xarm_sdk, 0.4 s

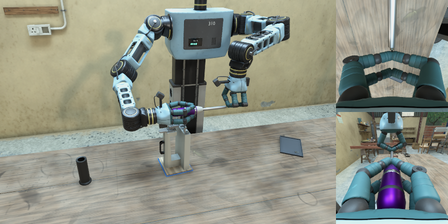R 521 -180 275, 1 100 4, 100 0 0, 0, tips 20 -7 130, 19 5 131, -19 8 129, -19 -9 129. L 521 -12 266, 0 -2 -100, -100 0 0, 0, tips 19 4 108, 19 -5 108, -19 -6 108, -19 5 108. Base. Camera 1326 -447 709, -87 19 -46, 22 98 0
right.set_servo_cartesian([521.3, -179.6, 274.9, -1.5, -87.8, -88.8])
right.set_gripper_position(0)
right.move_thumb(20.0, -6.9, 129.5)
right.move_index(18.6, 5.1, 130.7)
right.move_middle(-18.6, 8.1, 129.0)
right.move_ring(-18.6, -8.6, 129.5)
left.set_servo_cartesian([521.3, -12.1, 265.9, -179.9, -1.0, -90.0])
left.set_gripper_position(0)
left.move_thumb(18.6, 4.3, 108.4)
left.move_index(18.6, -4.5, 108.2)
left.move_middle(-18.6, -5.6, 108.1)
left.move_ring(-18.6, 5.3, 108.1)
base.move(0.0, 0.0, 0.0)

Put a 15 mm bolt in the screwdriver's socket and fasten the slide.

right.set_servo_cartesian([520.2, -171.0, 275.2, -1.1, -87.8, -89.2])
right.move_thumb(18.8, 1.4, 125.9)
right.move_index(18.6, -10.2, 122.6)
right.move_middle(-18.6, -2.4, 124.5)
right.move_ring(-18.6, 3.0, 124.2)
left.set_servo_cartesian([521.1, -12.1, 265.9, -179.9, -1.0, -90.0])
left.move_thumb(18.6, -0.6, 104.5)
left.move_index(18.6, 2.6, 102.7)
left.move_middle(-18.6, 1.6, 102.7)
left.move_ring(-18.6, -2.0, 102.7)
